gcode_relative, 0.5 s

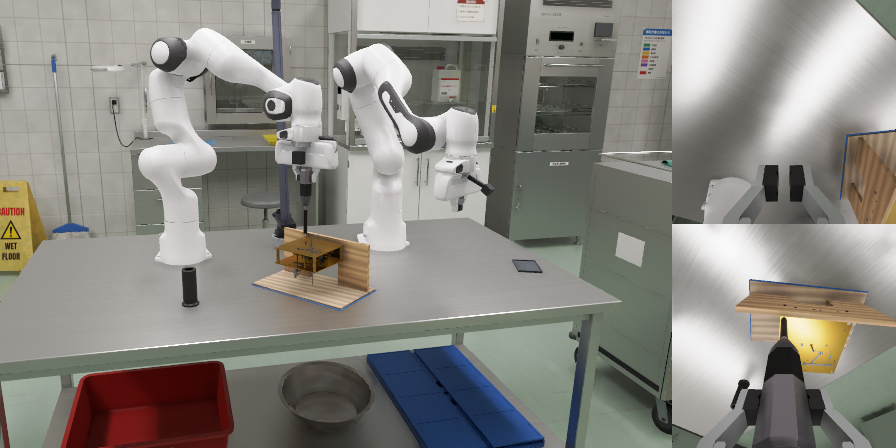R 334 4 321, 1 -1 -100, 69 72 0, 33. L 499 422 250, 0 0 -100, 54 -84 0, 8. Camera 2079 -364 663, -93 25 -26, 25 97 2

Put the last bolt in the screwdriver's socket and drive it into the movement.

T1 G91 G1 X-0.1 Y0.1 Z-3.2 A0.0 B0.0 C0.0 S0.0
T2 G91 G1 X0.0 Y0.0 Z0.0 A0.0 B0.0 C0.0 S9.1
